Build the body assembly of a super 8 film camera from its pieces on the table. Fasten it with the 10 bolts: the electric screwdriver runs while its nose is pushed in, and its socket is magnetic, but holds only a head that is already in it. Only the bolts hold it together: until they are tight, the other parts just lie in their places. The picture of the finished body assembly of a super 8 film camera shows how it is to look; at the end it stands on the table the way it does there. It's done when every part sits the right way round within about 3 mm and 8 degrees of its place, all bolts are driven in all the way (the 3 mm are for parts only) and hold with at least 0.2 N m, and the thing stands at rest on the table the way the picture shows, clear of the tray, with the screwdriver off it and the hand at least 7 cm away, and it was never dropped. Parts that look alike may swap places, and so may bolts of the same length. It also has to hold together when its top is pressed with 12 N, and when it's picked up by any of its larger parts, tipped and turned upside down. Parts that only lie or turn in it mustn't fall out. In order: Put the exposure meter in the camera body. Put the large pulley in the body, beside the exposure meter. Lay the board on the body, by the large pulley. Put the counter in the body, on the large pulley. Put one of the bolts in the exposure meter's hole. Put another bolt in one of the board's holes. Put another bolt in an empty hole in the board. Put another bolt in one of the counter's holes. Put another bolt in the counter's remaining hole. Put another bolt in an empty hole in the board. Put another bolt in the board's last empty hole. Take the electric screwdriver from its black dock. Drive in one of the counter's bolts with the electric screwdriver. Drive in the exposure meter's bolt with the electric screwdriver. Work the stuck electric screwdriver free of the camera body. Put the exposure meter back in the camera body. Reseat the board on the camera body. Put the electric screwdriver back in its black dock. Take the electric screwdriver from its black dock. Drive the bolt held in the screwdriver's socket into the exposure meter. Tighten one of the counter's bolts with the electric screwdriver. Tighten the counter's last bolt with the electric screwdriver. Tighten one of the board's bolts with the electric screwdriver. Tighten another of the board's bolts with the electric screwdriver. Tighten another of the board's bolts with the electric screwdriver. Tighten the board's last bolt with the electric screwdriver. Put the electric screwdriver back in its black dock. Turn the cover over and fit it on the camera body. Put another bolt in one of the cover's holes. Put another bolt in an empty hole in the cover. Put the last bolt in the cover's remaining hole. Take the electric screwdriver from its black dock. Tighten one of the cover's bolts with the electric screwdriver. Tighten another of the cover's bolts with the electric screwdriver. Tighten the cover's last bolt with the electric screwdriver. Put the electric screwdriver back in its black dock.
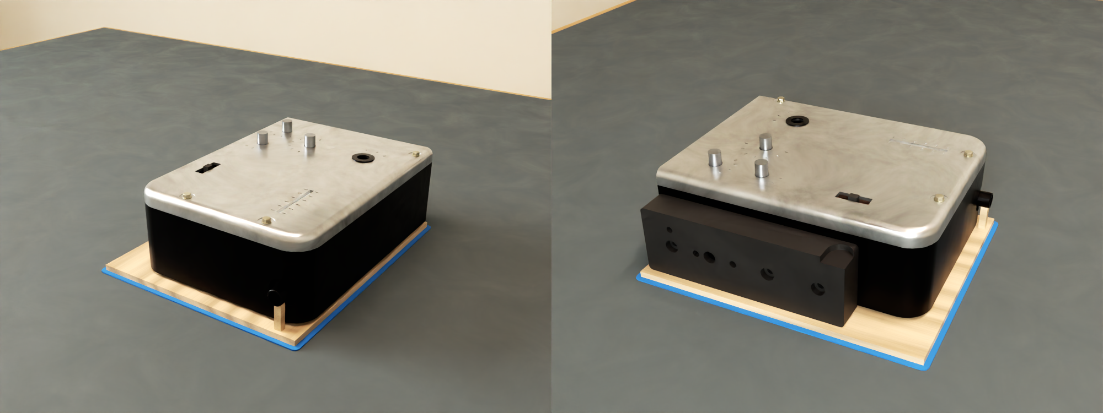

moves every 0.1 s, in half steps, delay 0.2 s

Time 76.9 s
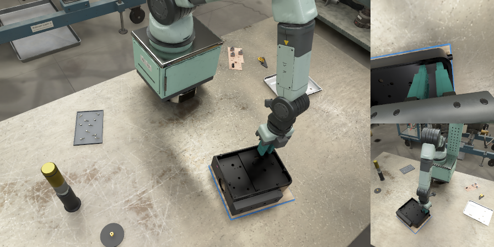C553 R580692368501600500595499531018e554562398

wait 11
R500500500500500500514
R500500500500500500505
hold
hold
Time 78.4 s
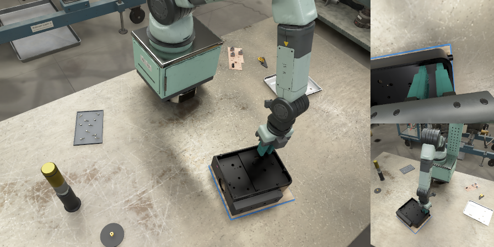C553 R580693368501600500595499531018e555562397

hold
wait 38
R500498500
R500494500
R500486500
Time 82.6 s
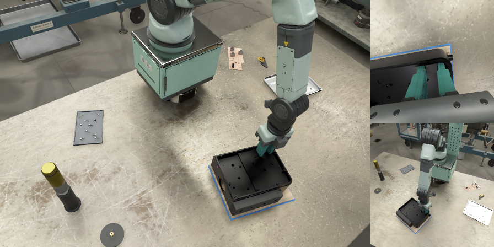C553 R580693368501600500595499531023e555562397

R499476498502500499500
R492474491503502498503
R478480480507508493503
R462486465511512488496
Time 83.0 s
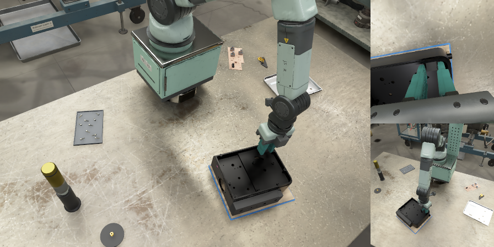C553 R579689367501600500595499531023e552559398

R444488448514518482500
R434490440516522481500
R424490434516524481500
R422492435513522480500
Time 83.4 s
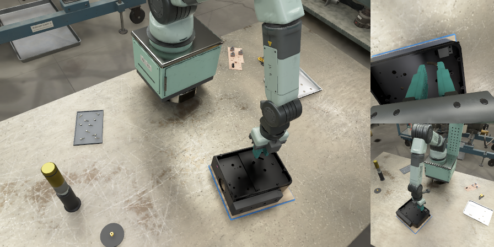C553 R572686360510599507597489522022e540558389

R418492433510524482500
R415492435509524485500
R417494438506524487500
R412496437504524491500
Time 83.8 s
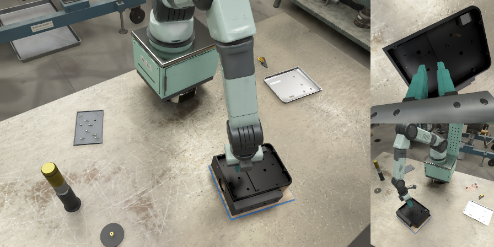C553 R555684346525596514597474503022e516560376

R411498440503524493500
R406498443502524496500
R405500446500524500500
R403500447498524504500
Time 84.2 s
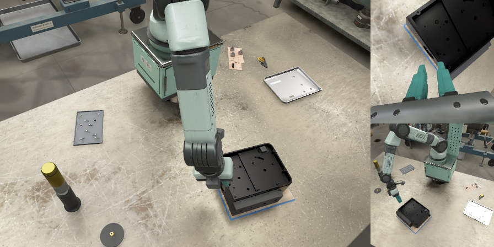C553 R536683333535593512593467485022e500563372

R401504446499524506500
R397506448498522508500
R395508452498522513500
R393508453498524515500
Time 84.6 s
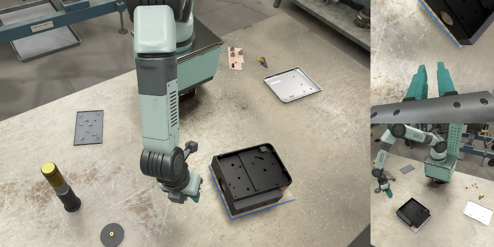C553 R512684320534594505589469467022e488567370

R393508456500526519500
R390508460499524522500
R391510464501524525500
R397510470502522527500
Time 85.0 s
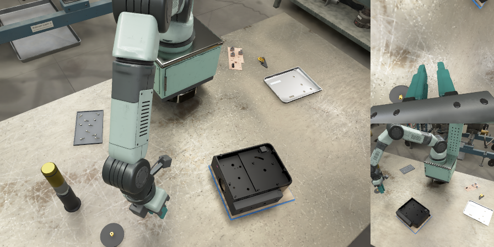C553 R489685310523597499585479451022e485572368

R407512475504520526500
R427512482504516521500
R454510486502510515500
R479512492501504509500
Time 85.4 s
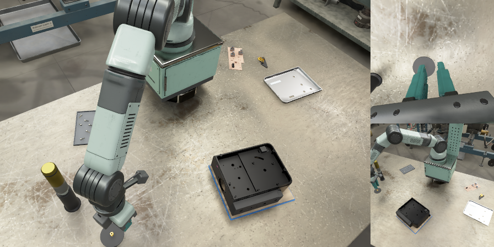C553 R470687305507600499579494439022e486577366

R492516495
R497518499
R500512500
R501508502
